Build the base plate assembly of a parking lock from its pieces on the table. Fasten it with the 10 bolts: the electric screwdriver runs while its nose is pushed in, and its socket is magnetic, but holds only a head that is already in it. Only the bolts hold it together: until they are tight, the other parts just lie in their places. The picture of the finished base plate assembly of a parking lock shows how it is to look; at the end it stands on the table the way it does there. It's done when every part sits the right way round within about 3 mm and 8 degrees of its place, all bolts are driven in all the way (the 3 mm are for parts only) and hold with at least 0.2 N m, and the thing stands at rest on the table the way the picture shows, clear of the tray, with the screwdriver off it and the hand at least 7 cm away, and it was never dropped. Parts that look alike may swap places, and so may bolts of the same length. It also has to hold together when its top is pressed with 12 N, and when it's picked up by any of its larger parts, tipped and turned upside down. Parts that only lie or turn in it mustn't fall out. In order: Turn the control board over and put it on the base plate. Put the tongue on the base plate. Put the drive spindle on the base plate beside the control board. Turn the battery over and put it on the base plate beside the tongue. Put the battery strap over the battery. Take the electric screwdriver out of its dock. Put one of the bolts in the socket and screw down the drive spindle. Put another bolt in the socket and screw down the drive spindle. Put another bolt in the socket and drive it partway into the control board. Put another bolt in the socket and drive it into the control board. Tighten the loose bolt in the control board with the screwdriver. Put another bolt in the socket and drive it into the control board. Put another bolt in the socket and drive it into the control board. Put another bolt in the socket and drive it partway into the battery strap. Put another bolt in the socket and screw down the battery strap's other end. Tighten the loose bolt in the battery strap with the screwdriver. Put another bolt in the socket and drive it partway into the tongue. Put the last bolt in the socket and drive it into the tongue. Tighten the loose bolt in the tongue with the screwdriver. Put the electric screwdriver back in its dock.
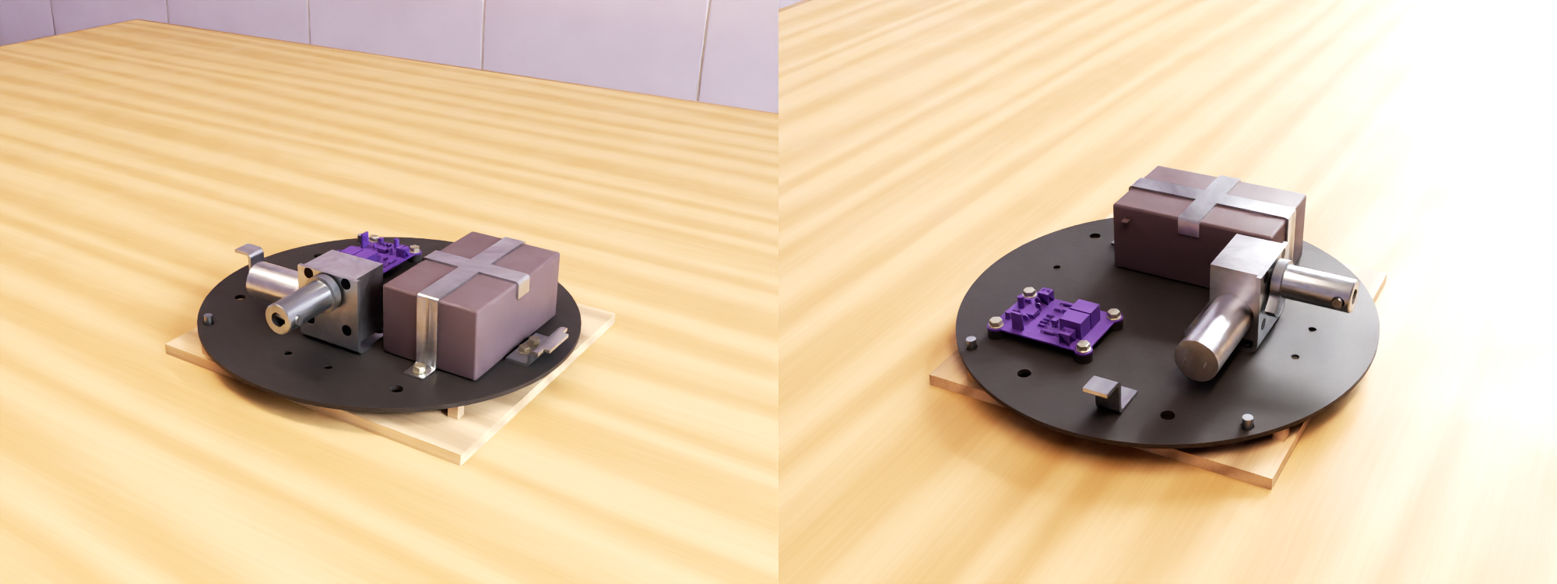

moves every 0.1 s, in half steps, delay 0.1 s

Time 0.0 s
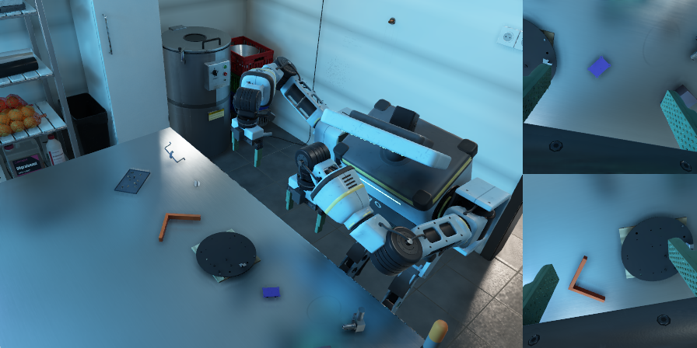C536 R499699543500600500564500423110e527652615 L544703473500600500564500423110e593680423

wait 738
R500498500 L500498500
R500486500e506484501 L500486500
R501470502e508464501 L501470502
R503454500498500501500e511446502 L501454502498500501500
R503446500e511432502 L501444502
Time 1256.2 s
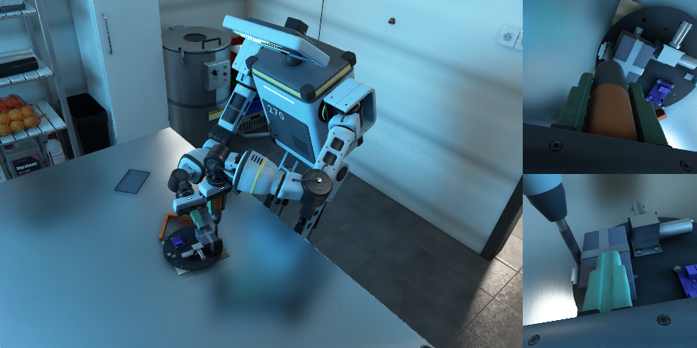C536 R463758514549531419415498448000e471734627 L477734512498600503423500436034e552694496

hold
hold
hold
hold
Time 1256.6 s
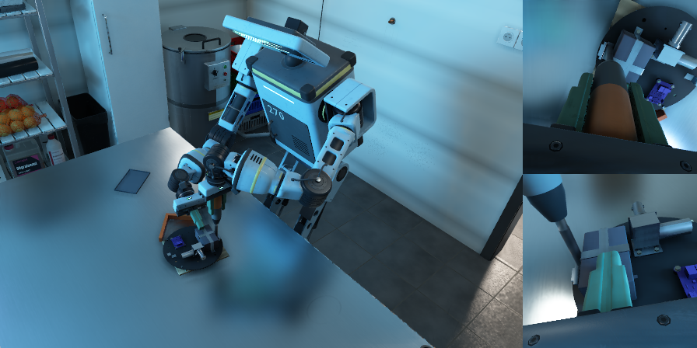C536 R463758514549531419415498448000e471734627 L476734512498600502423500436034e552693497

hold
hold
hold
hold
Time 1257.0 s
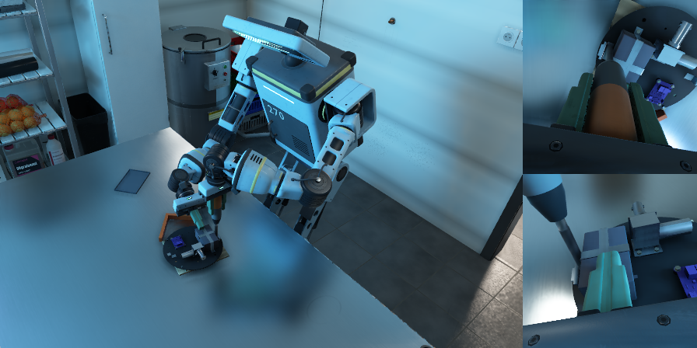C536 R463758514549531419415498448000e471734627 L476734512498600502423500436034e552693497

hold
hold
hold
hold
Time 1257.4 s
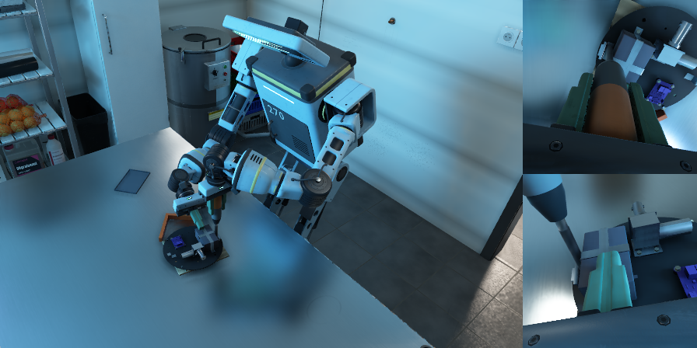C536 R463758514549531419415498448000e471734627 L476734512498600502423500436034e552693497

hold
hold
hold
L496490501501500502500
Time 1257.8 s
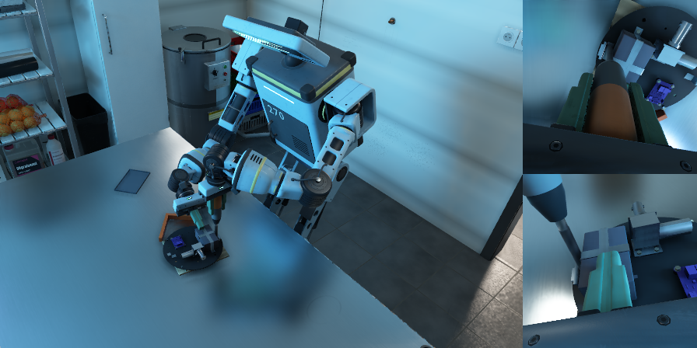C536 R463758514549531419415498448000e471734627 L476734512498600502423500436034e552693497

hold
L494490502501500502500
L494490502500500500500
hold
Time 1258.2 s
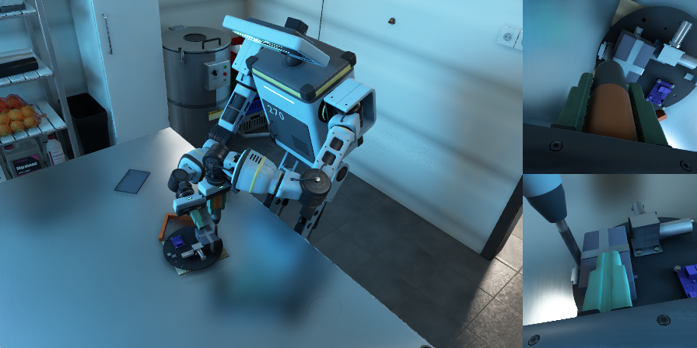C536 R463758514549531419415498448000e471734627 L476734512499600501423500436034e551693497

hold
hold
hold
hold
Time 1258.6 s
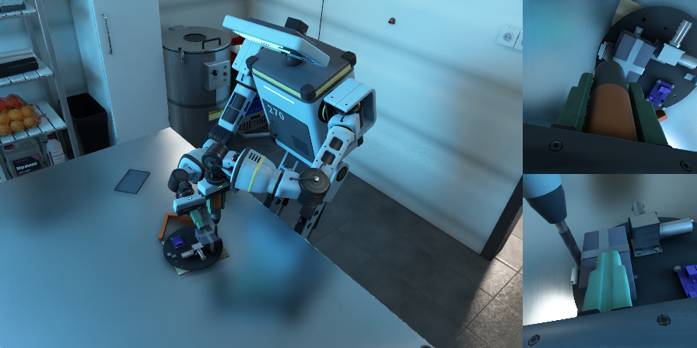C536 R463758514549531419415498448000e471734627 L476734512499600500423500436034e550693497

hold
hold
hold
hold
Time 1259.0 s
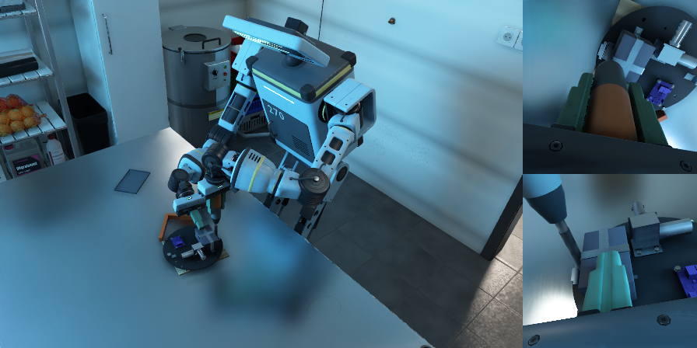C536 R463758514549531419415498448000e471734627 L476734512499600500423500436034e550693497

hold
hold
hold
hold
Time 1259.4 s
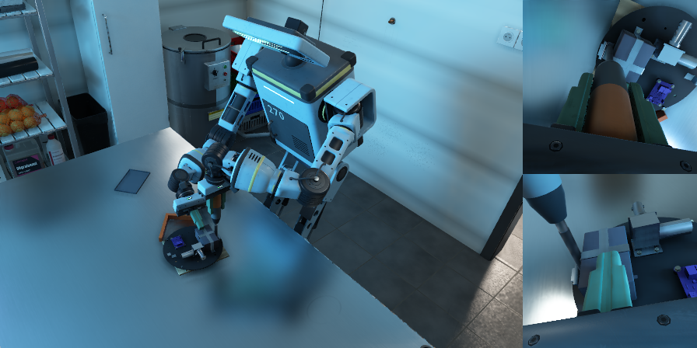C536 R463758514549531419415498448000e471734627 L476734512499600500423500436034e550693497

hold
hold
L496490501
L496490501500500500500
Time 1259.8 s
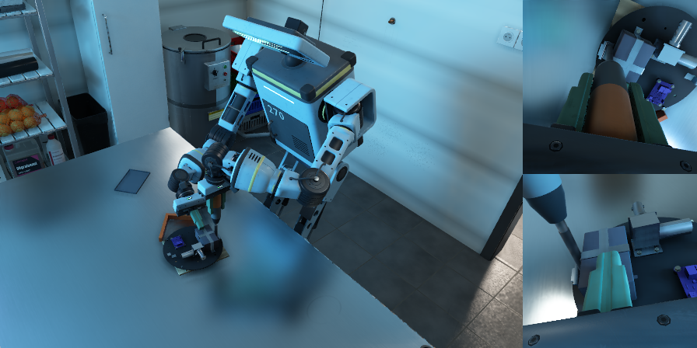C536 R463758514549531419415498448000e471734627 L476734512499600500423500436034e550693497

L494492502
L494492502500500500500
hold
L496492501
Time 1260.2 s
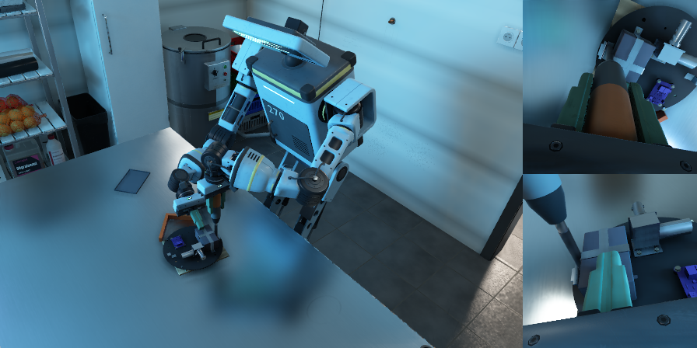C536 R463758514549531419415498448000e471734627 L476734513500600499423499436034e549693498

L496492501501498502500
hold
hold
L496492498
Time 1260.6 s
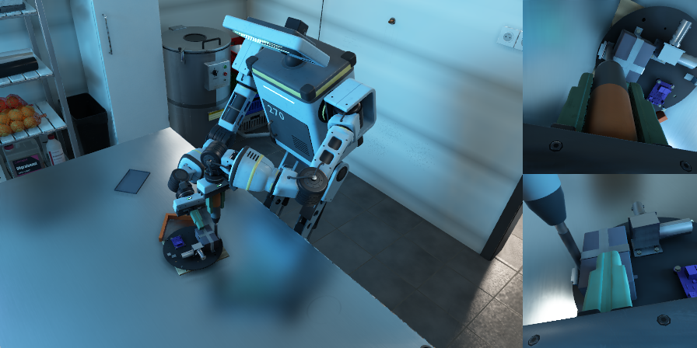C536 R463758514549531419415498448000e471734627 L475734513501600498423499436034e549693498

hold
hold
hold
hold
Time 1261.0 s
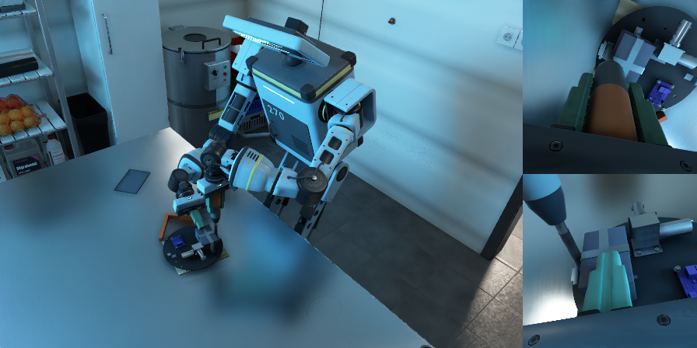C536 R463758514549531419415498448000e471734627 L475734513501600498423499436034e549693498

hold
hold
hold
hold
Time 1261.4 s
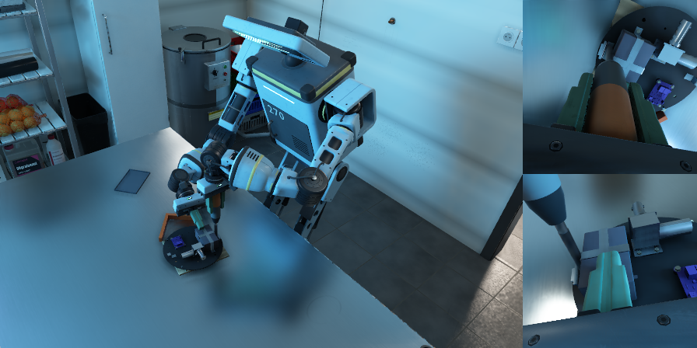C536 R463758514549531419415498448000e471734627 L475734513501600498423499436034e549693498

hold
hold
hold
hold
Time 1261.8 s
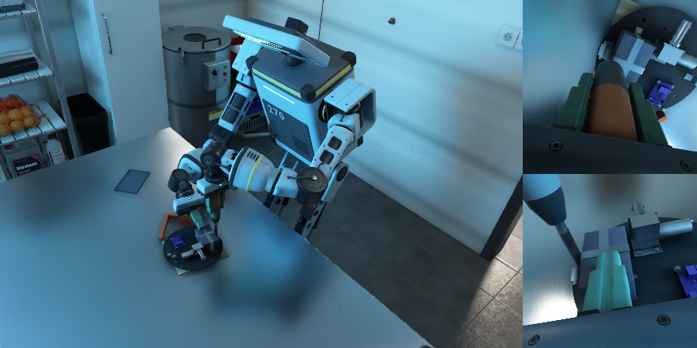C536 R463758514549531419415498448000e471734627 L475734513501600498423499436034e549693498

hold
hold
hold
hold
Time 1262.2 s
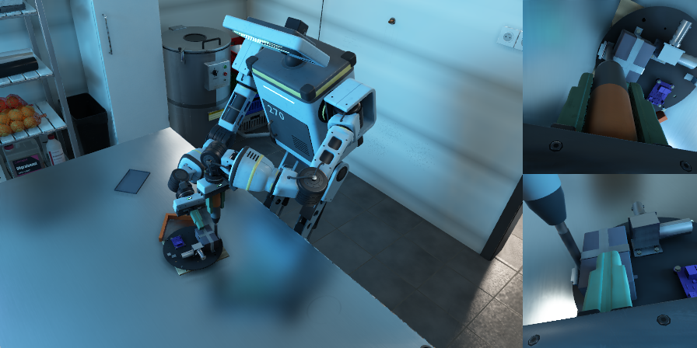C536 R463758514549531419415498448000e471734627 L475734513501600498423499436034e549693498

hold
hold
hold
hold
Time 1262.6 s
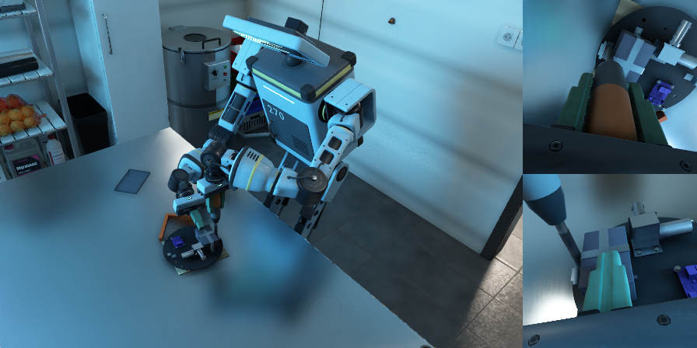C536 R463758514549531419415498448000e471734627 L475734513501600498423499436034e549693498

hold
hold
hold
hold
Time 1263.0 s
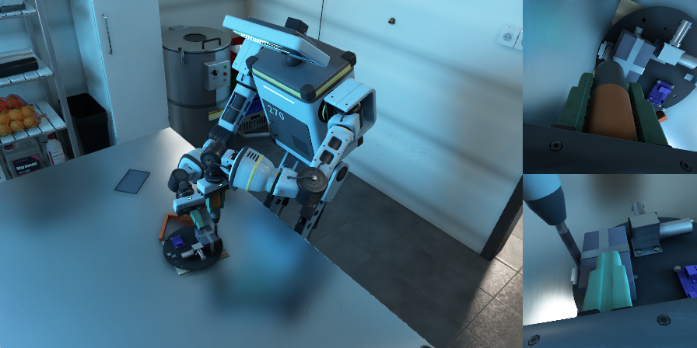C536 R463758514549531419415498448000e471734627 L475734513501600498423499436034e549693498

hold
hold
hold
hold
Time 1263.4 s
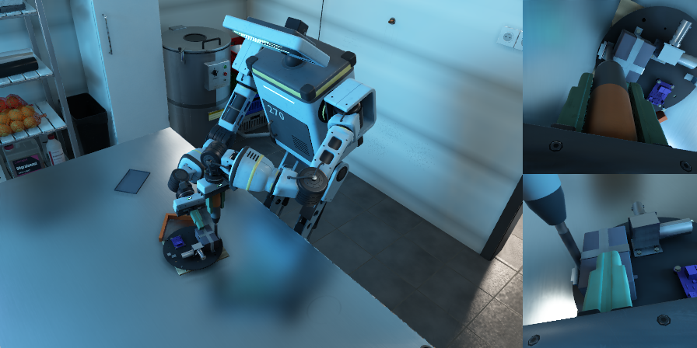C536 R463758514549531419415498448000e471734627 L475734513501600498423499436034e549693498

hold
hold
hold
hold
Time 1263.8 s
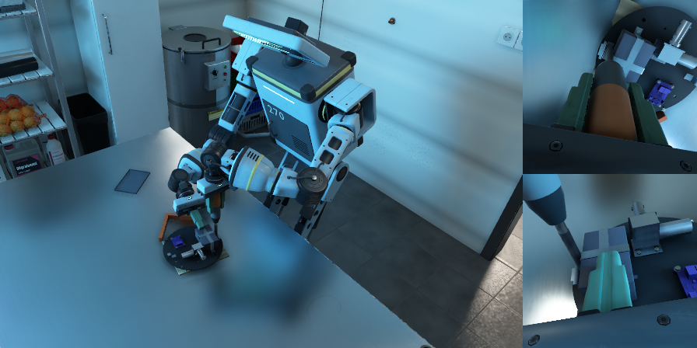C536 R463758514549531419415498448000e471734627 L475734513501600498423499436034e549693498

hold
hold
hold
hold
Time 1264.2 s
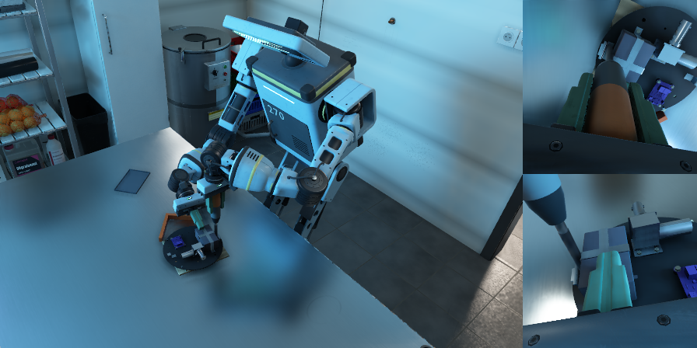C536 R463758514549531419415498448000e471734627 L475734513501600498423499436034e549693498

hold
hold
hold
hold
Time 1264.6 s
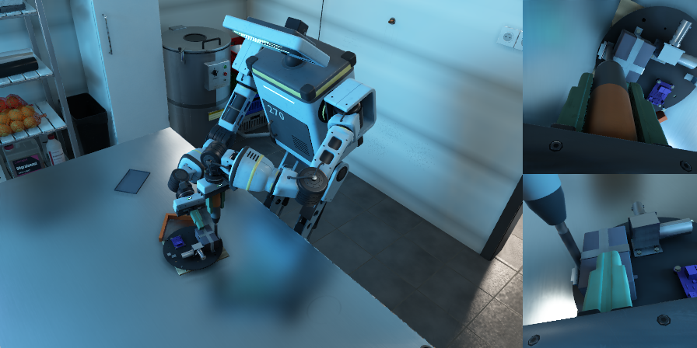C536 R463758514549531419415498448000e471734627 L475734513501600498423499436034e549693498

hold
hold
hold
hold
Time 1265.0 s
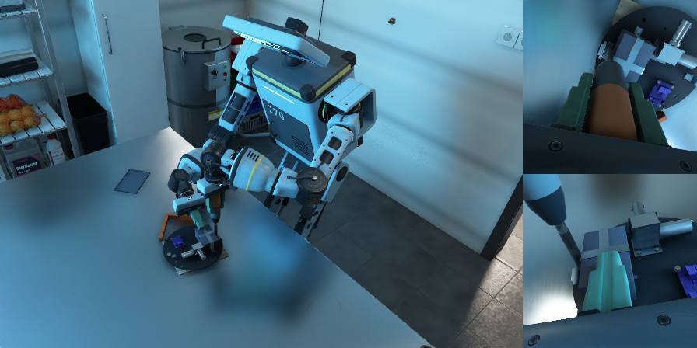C536 R463758514549531419415498448000e471734627 L475734513501600498423499436034e549693498

L496494498
hold
L498498497503500500500
L498500497
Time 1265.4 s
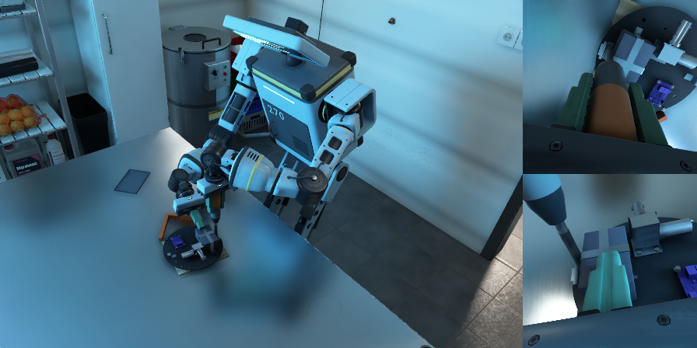C536 R463758514549531419415498448000e471734627 L475734513501600498423499436034e549693498

L499502496
hold
hold
hold
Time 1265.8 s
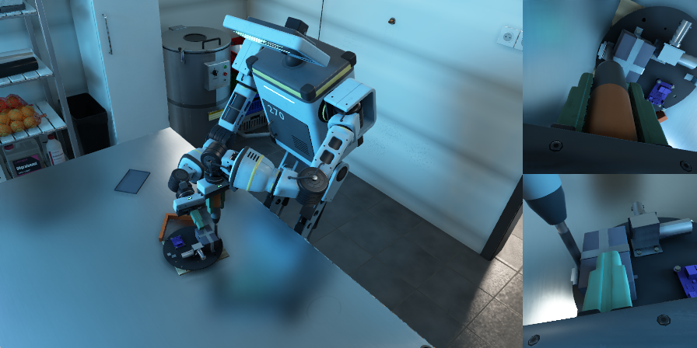C536 R463758514549531419415498448000e471734627 L476734513500600499423499436034e549693498

hold
hold
hold
hold
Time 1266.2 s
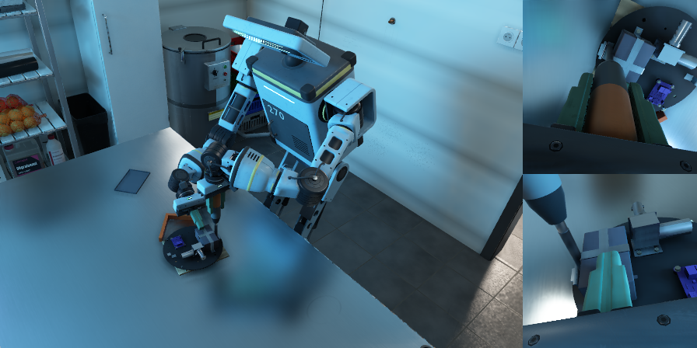C536 R463758514549531419415498448000e471734627 L476734513500600499423499436034e549693498

hold
hold
hold
hold
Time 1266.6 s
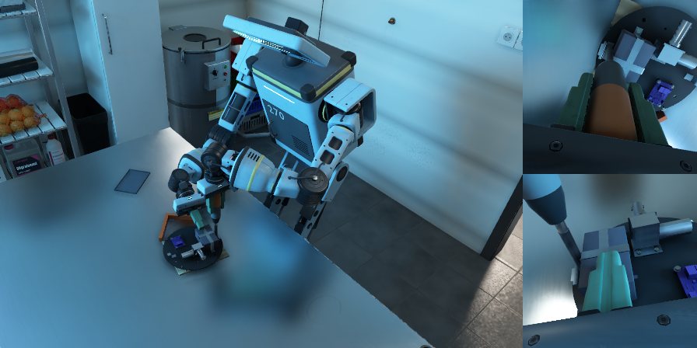C536 R463758514549531419415498448000e471734627 L476734513500600499423499436034e549693498

hold
hold
hold
hold
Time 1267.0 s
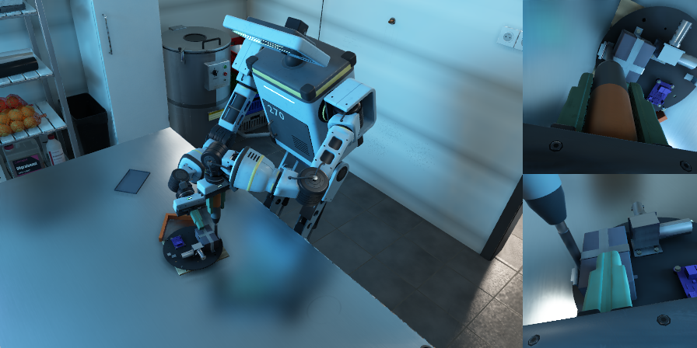C536 R463758514549531419415498448000e471734627 L476734513500600499423499436034e550693498

hold
L497502500499500498500
L494502502498500497500
L490502507495500494500
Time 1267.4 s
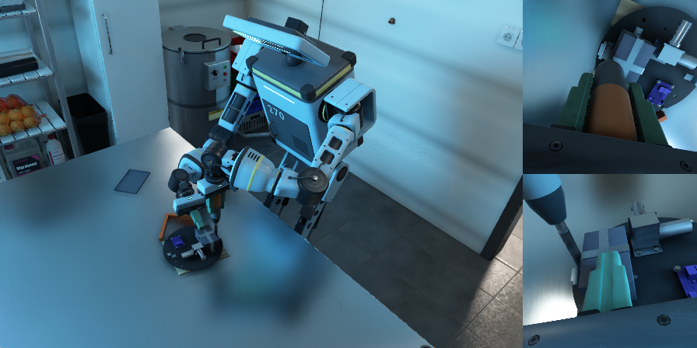C536 R463758514549531419415498448000e471734627 L476734513500600498423499436034e549693498

L490504510494500495500e480490507
L492504509495502496500
L492504509496502495500e487486502
hold
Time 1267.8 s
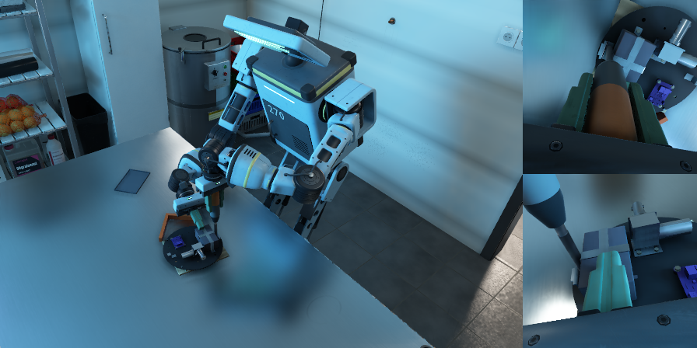C536 R463758514549532419415498448000e471734627 L475734515503600494423498436034e546692499

Le493486500
hold
hold
L495504506
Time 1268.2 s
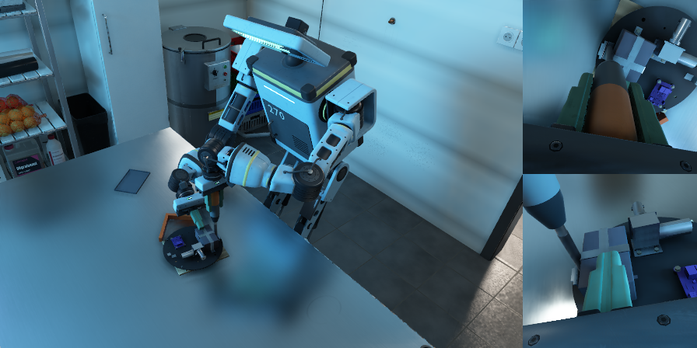C536 R463758514549532419415498448000e471734627 L474734515503600493423498436034e546689498

hold
hold
hold
hold
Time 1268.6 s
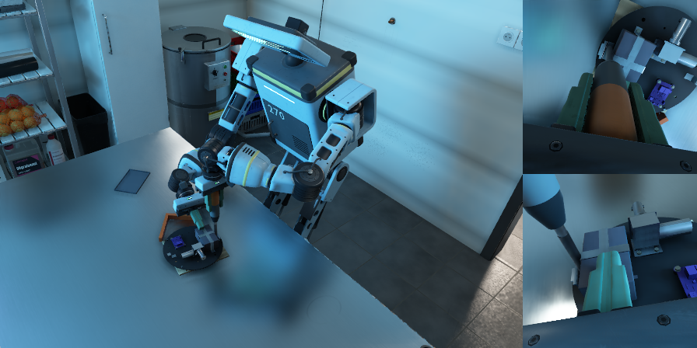C536 R463758514549532419415498448000e471734627 L474734515503600493423498436034e546689498

hold
hold
hold
hold
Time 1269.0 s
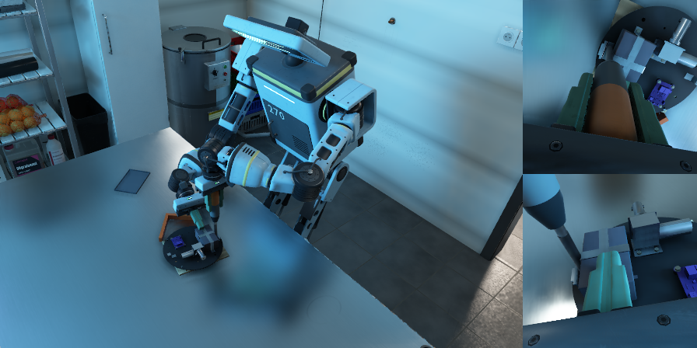C536 R463758514549532419415498448000e471734627 L474734515503600493423498436034e546689498

hold
L492504509496500495500
L488504511495500494500
L488504514492502493500
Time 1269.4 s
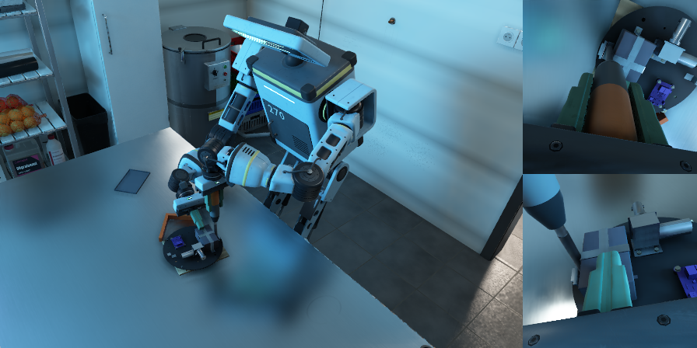C536 R463758514549532419415498448000e471734627 L474734515504600493423498436034e545689499

L488504517492502493500
Le479488508
L490506513
L491506512496502495500
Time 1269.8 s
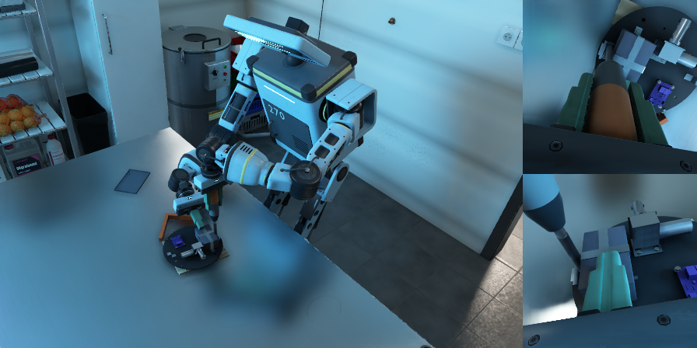C536 R463757514549532419415498448000e471734627 L474734516505599490424498436034e544688499

hold
hold
hold
hold
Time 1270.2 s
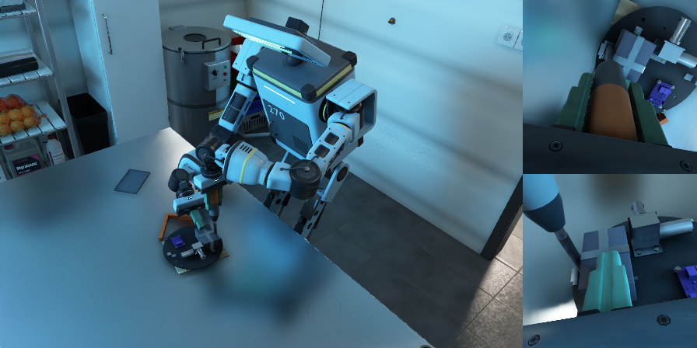C536 R463757514549531419415498448000e471734627 L474734516505599490424498436034e544687499

hold
hold
hold
hold
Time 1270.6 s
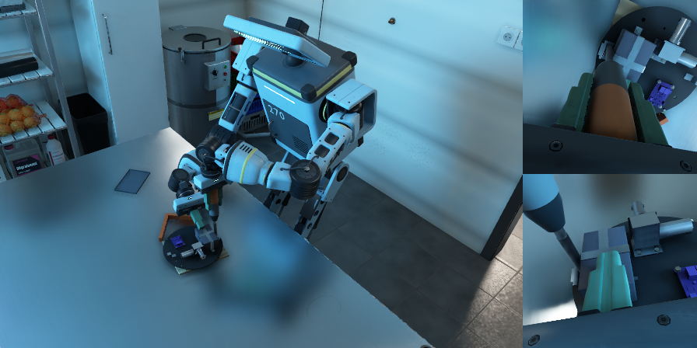C536 R463757514549531419415498448000e471734627 L474734516505599490424498436034e544687499

hold
hold
L492506509
L494506505500502497500
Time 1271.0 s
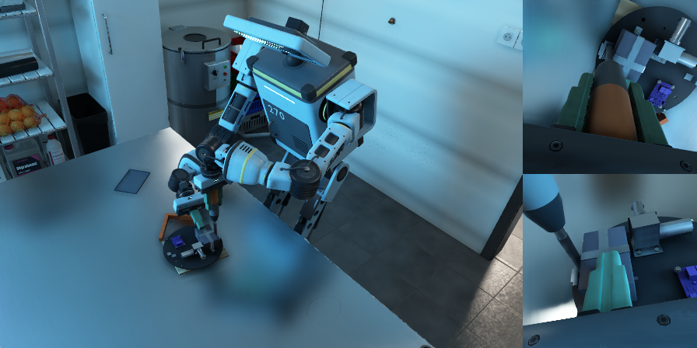C536 R463757514549531419415498448000e471734627 L474734516505599490424498436034e543687499

L497506500502502499500
R501554512 L499506496504502502500
L501506492507502502500
L504506489508500504500
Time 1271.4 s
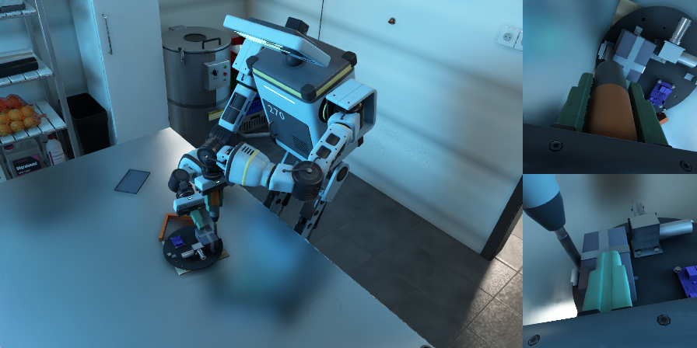C536 R463758514549531419415498448000e471734627 L474734515504600493423498436034e546688498

L505506486509500506500
L507506482511500504500
R502556509 L508506481511500504500e526500488
L510506480511500504500
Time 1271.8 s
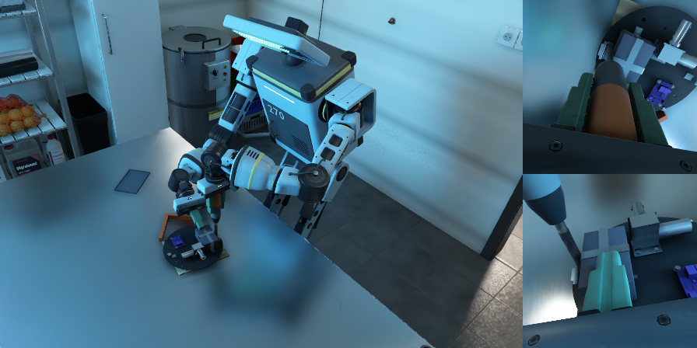C536 R463758514549531419415498448000e471734627 L476734513500600499423499436034e550689496

L510504480511500504500
L509504478511500504500
L509504478510500503500
L509504478508500504500
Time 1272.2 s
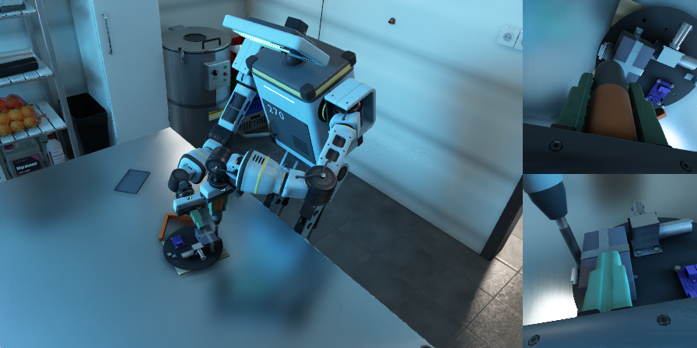C536 R463758514549531419415498448000e471734627 L477734510496600506423500436034e555689494

R502556509
L507504482507498502500
hold
hold
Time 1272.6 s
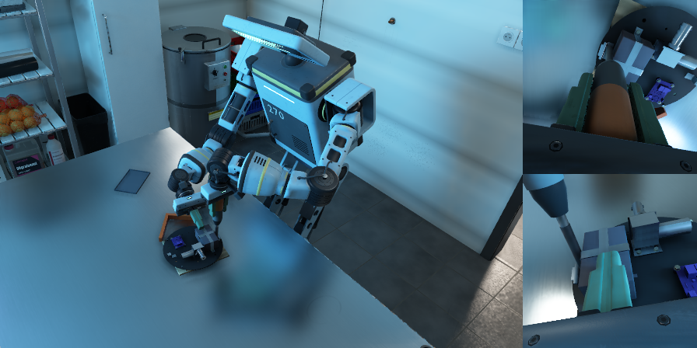C536 R463758514549531419415498448000e471734627 L478734510495600508422501437034e556689494

hold
hold
hold
hold
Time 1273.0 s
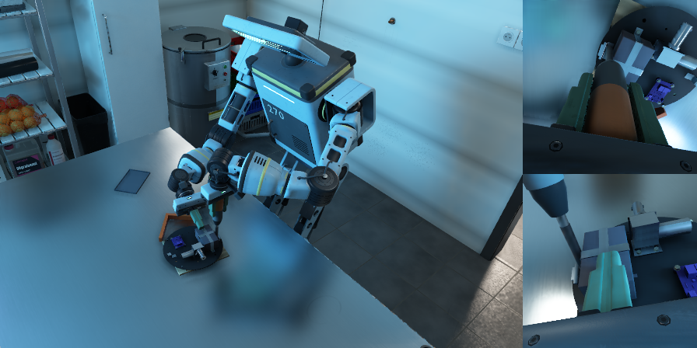C536 R463758514549531419415498448000e471734627 L478734510495600508422501437034e556689494

hold
hold
hold
hold
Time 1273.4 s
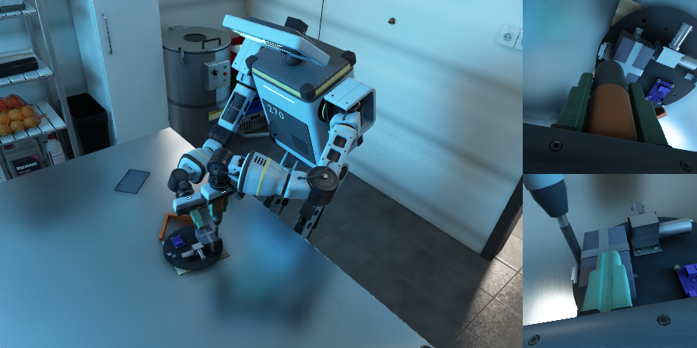C536 R463758514549531419415498448000e471734627 L478734510495600508423501437034e556689494

L506504485
L504504489502498499500
L501504494499498498500
L497504500496498495500
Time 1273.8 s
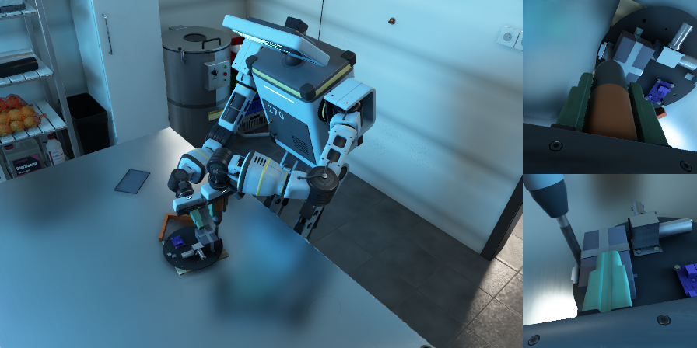C536 R463758514549531419415498448000e471734627 L478734510495600508423501437034e556689494

L494504505492500493500
L492504509490500493500
L492504509491500492500
L490504510491500492500
